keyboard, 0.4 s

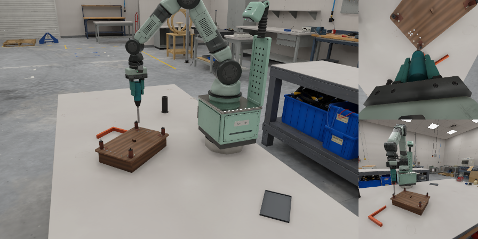R -203 398 1339, 0 100 0, -85 0 -52, 36. Camera 659, 0 37 93, 100 -1 0

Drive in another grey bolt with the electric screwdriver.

> x36
